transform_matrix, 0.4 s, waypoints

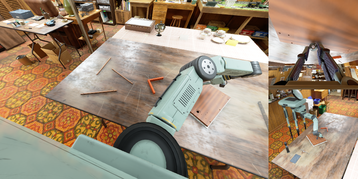R 783 -263 808, 12 66 -74, -98 19 0, 25. Base. Head 19 53. Camera 226 24 1301, 56 19 -80, 32 -95 0
matrix: -0.142 -0.982 0.124 0.783 -0.731 0.189 0.656 -0.263 -0.667 0.002 -0.745 0.808; gripper: 0.025
base: 0.000 0.000 0.000
head: 0.326 0.932

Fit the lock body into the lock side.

matrix: -0.156 -0.983 0.093 0.783 -0.827 0.182 0.532 -0.261 -0.540 0.006 -0.841 0.811; gripper: 0.020
